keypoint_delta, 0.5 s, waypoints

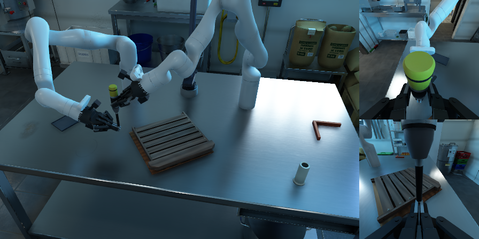R -282 787 966, 91 36 -18, -19 0 -98, 1. L -249 650 960, -82 57 9, 11 0 99, 31. Camera 914, 0 61 79, 100 0 0

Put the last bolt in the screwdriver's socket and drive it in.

R499498500499498495501498504 L498495499499504470506504531
